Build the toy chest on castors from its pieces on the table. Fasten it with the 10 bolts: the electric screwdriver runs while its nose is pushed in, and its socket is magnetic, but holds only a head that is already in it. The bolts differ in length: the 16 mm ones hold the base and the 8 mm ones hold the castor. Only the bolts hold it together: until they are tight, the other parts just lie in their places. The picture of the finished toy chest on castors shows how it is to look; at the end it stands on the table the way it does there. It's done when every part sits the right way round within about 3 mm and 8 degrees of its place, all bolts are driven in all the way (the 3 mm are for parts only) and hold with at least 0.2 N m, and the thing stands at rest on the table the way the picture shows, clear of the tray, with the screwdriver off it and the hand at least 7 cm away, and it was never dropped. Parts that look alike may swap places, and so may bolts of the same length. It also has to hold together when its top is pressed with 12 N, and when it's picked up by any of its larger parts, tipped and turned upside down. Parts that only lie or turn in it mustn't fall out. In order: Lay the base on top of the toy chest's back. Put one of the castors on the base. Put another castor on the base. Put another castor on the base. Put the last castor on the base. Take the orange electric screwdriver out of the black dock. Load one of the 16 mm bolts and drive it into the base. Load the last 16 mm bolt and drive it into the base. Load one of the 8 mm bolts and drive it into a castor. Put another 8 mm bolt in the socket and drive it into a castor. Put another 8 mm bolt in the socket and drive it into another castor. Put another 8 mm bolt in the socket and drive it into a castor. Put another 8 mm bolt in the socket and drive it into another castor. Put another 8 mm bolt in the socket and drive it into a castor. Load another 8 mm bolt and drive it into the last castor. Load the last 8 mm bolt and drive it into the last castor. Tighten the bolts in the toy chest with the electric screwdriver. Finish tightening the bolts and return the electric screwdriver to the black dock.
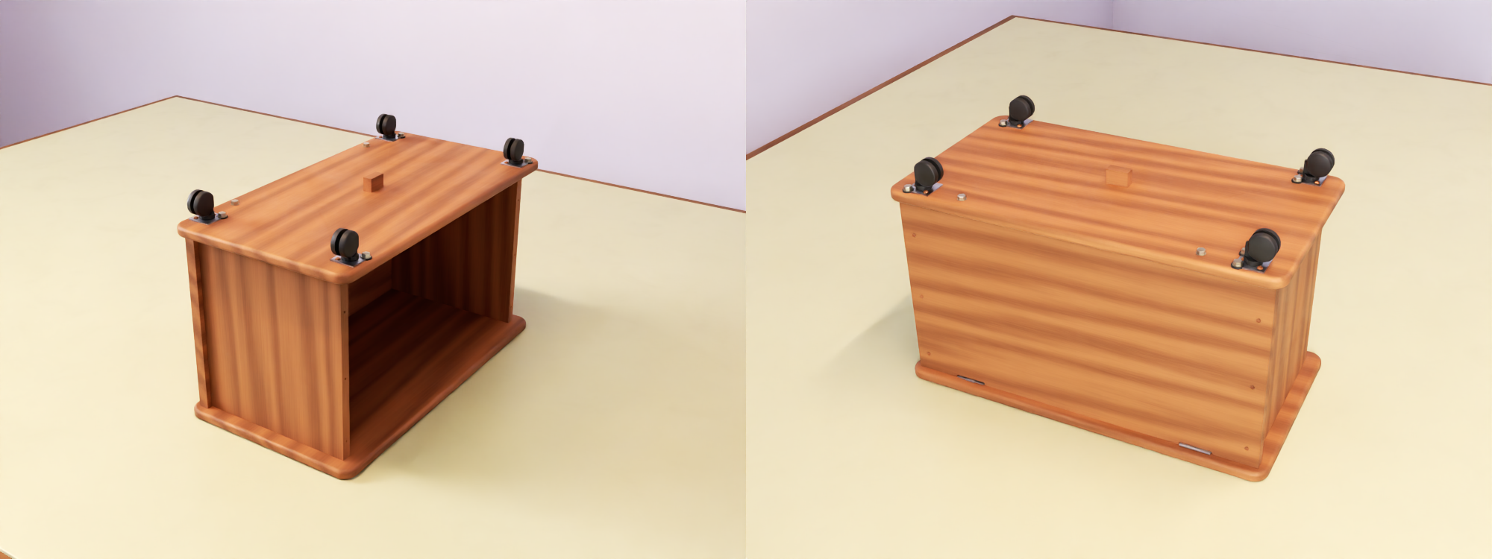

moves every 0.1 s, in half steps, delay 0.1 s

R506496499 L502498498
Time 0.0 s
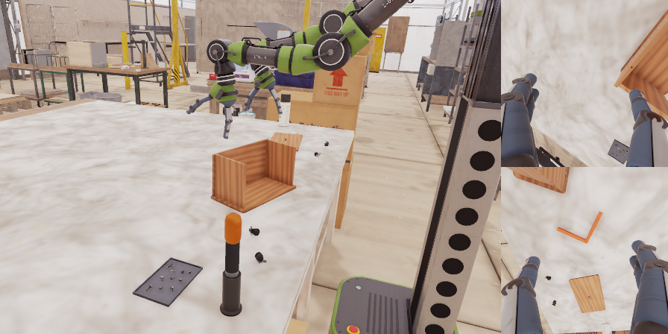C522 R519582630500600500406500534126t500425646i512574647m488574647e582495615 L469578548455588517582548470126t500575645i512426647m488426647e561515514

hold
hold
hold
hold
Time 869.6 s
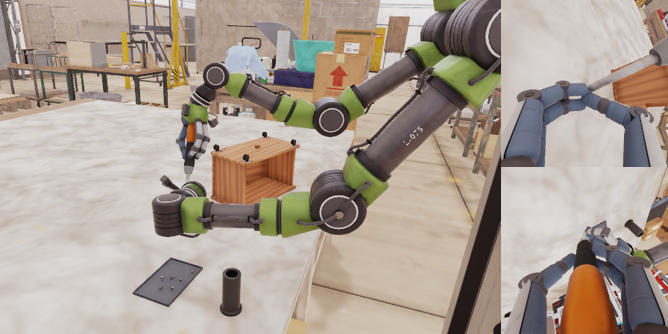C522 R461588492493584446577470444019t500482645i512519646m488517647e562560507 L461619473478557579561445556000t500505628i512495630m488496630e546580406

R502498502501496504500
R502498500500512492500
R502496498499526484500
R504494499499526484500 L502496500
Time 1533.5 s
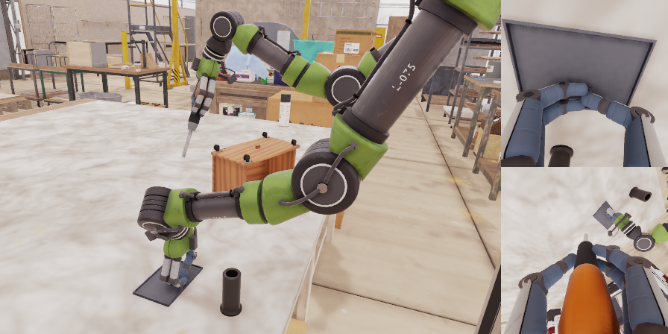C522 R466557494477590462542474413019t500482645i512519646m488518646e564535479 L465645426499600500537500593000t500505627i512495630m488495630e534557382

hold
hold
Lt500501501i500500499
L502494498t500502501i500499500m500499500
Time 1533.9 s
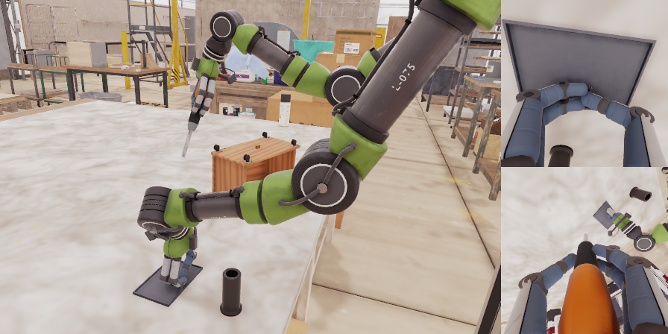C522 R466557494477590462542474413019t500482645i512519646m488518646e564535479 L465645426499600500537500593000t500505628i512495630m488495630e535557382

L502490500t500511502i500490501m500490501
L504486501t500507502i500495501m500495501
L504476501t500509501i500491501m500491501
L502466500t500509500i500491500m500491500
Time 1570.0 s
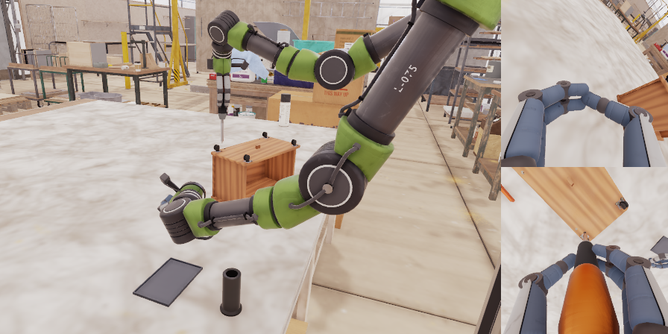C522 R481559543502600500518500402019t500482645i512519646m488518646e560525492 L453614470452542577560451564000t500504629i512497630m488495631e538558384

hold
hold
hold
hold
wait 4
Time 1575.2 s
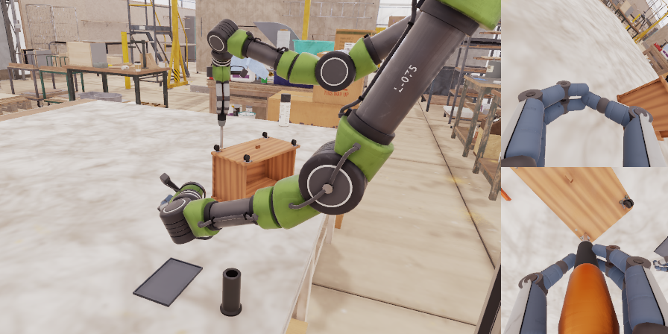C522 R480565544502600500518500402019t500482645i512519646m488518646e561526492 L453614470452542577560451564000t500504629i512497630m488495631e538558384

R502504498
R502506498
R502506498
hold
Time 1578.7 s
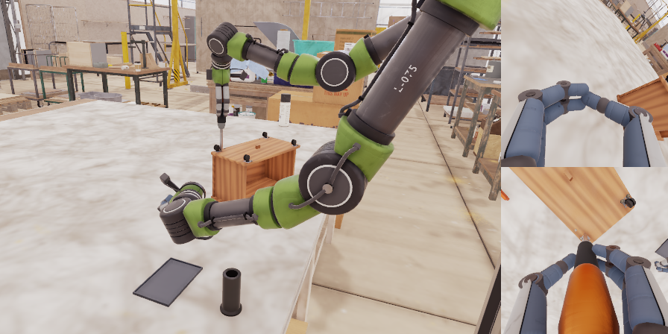C522 R480567543502600500518500402019t500482645i512519646m488518646e561526492 L453614470452542577560451564000t500504629i512497630m488495631e538558384

R504518499
R504524499 L502498498
R502526498
R502524498
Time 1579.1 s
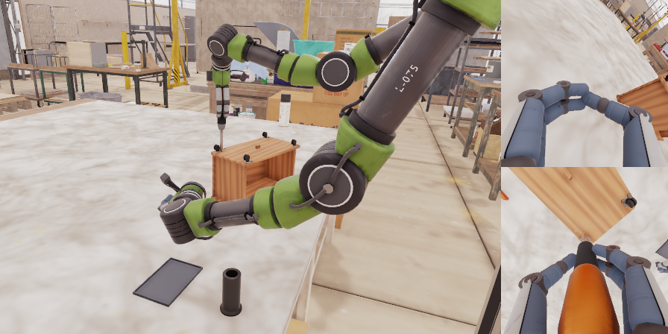C522 R480568543502600500518500402019t500482645i512519646m488518646e561527492 L453614470452542577560451563000t500504629i512497630m488495631e538558384

R504528499
R504530501t500520491i500483494m500484494
hold
hold
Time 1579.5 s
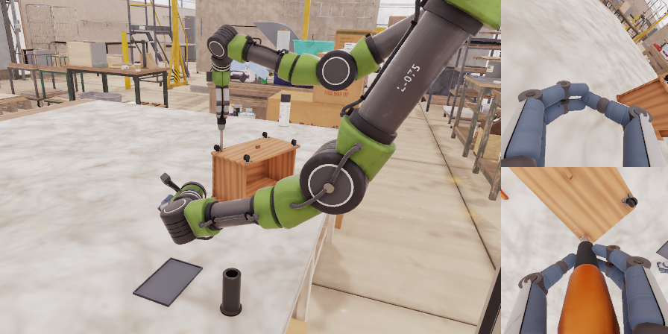C522 R480569543502600501518500402019t500482644i512519646m488518646e560526492 L453614470452542577560451563000t500504629i512497630m488495631e538558384

hold
hold
hold
hold
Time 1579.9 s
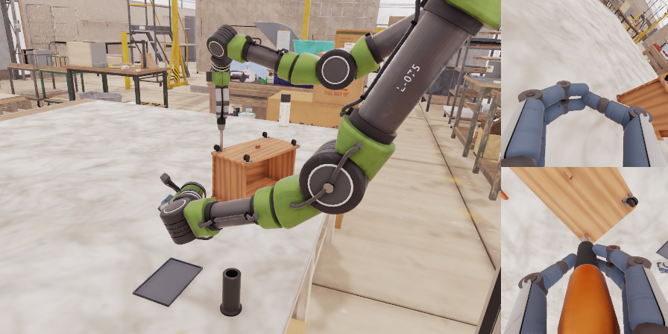C522 R480569544502600501518500402019t500483644i512519646m488518646e560526492 L453614470452542577560451563000t500504629i512497630m488495631e538558384

hold
R505526497
hold
hold
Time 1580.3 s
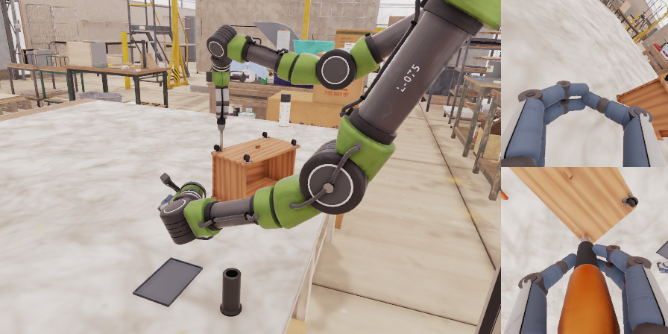C522 R480569544502600501518500402019t500482644i512519646m488518646e560526492 L453614470452542577560451563000t500504629i512497630m488495631e538558384

R506526499
R506528499
hold
hold
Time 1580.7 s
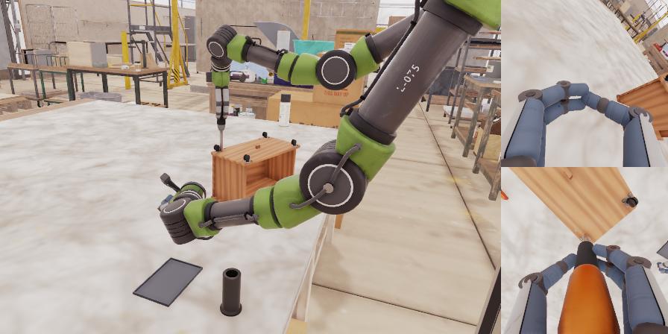C522 R480569544502600501519500402019t500482644i512519646m488518646e560526492 L453614470452542577560451563000t500504629i512497630m488495631e538558384

hold
hold
hold
R504528499
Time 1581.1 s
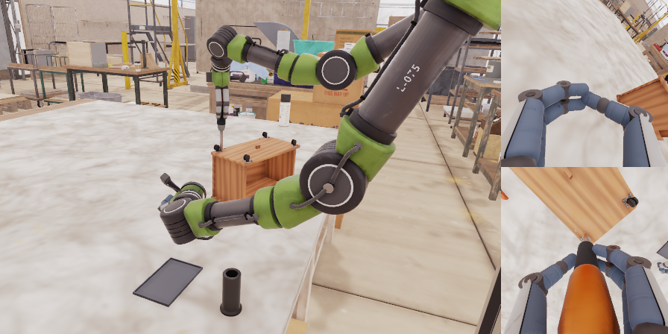C522 R480569544502600501519500402019t500482644i512519646m488518646e560526492 L453614470452542577560451563000t500504629i512497630m488495631e538558384

hold
hold
hold
R506528499
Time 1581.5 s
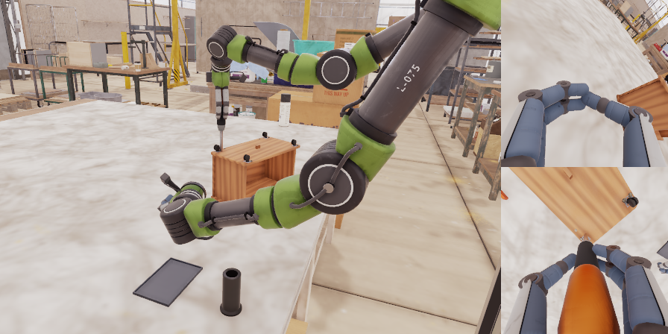C522 R480569544502600501518500402019t500482644i512519646m488518646e560526492 L453614470452542577560451563000t500504629i512497630m488495631e538558384

hold
hold
hold
R505528497
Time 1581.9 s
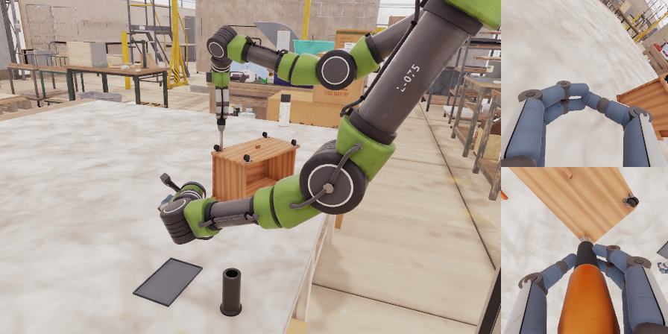C522 R480569544502600501519500402019t500482644i512519646m488518646e560526492 L453614470452542577560451563000t500504629i512497630m488495631e538558384

hold
R505528497m500483494
hold
hold
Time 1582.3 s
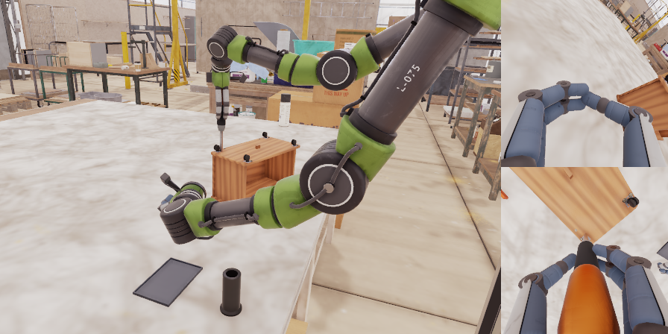C522 R480569544502600501519500402019t500482644i512519646m488518646e560526492 L453614470452542577560451563000t500504629i512497630m488495631e538558384

hold
hold
hold
R506496499
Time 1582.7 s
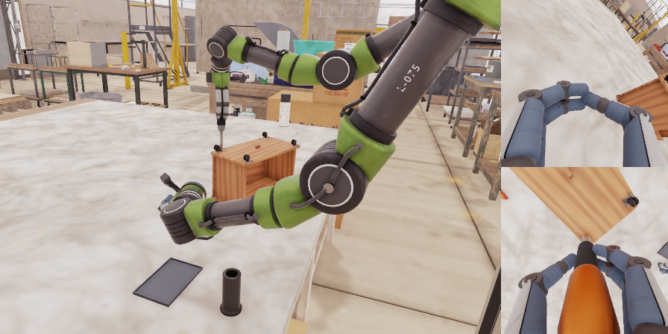C522 R480569544502600501518500402019t500482644i512519646m488518646e560526492 L453614470452542577560451563000t500504629i512497630m488495631e538558384

R506444499
R504420501
R501424504
R497458507
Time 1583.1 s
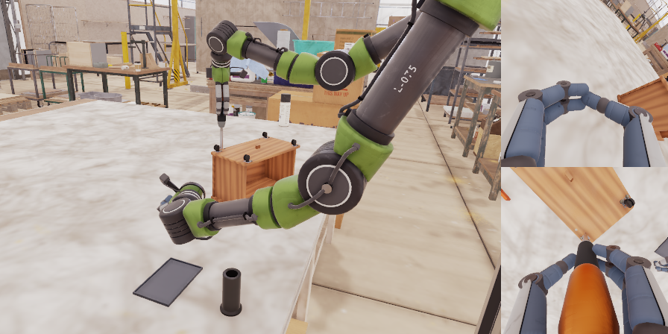C522 R480564544502600500518500402019t500482644i512519646m488518646e560526492 L452614470453542577560451564000t500504629i512497630m488495631e538558384

R491494517
R486518518
R487532516
R492534509
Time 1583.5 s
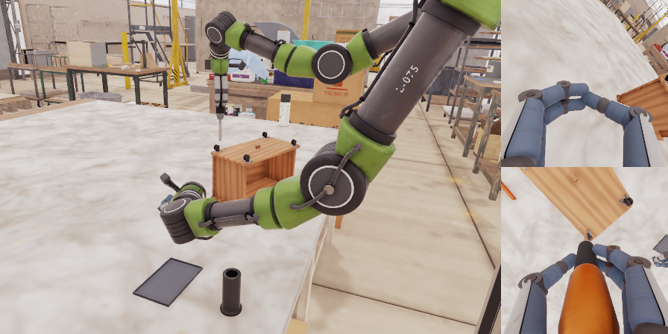C522 R478560546502600500518500402019t500482644i512519646m488518646e558522494 L453614470452542577560451564000t500504629i512497630m488495631e539558384

R497532504
R502520498
R502512498
R502506498
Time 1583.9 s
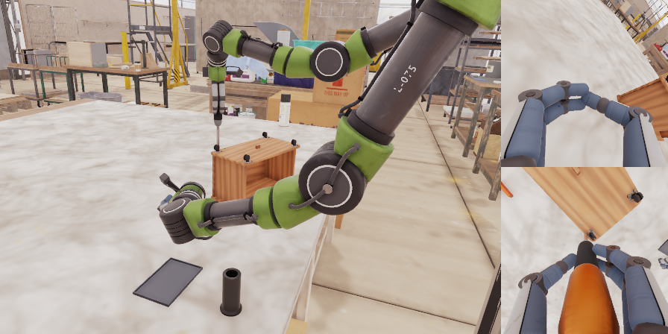C522 R477566547502600500518500402019t500482644i512519646m488518646e558521494 L453614470452542577560451564000t500504629i512497630m488495631e538558384

hold
hold
hold
hold
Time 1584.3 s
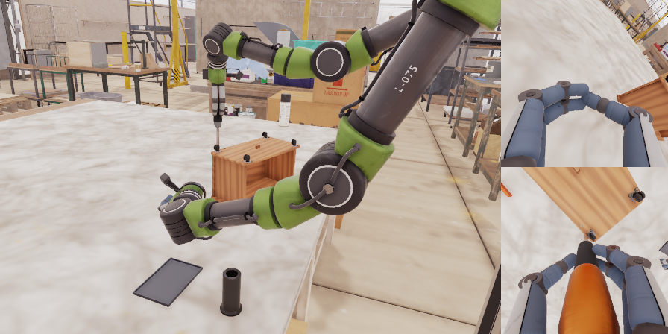C522 R476567547502600500518500402019t500482644i512519646m488518646e558521494 L453614470452542577560451564000t500504629i512497630m488495631e538558384

hold
hold
hold
hold
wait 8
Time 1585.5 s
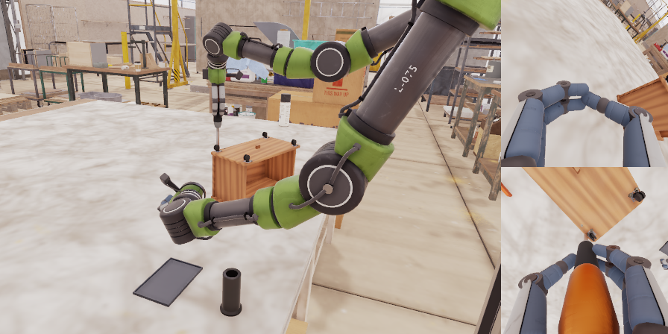C522 R476567547502600500518500402019t500482644i512519646m488518646e558521494 L453614470452542577560451564000t500504629i512497630m488495631e538558384

hold
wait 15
R505494497
R507492493
R508492491
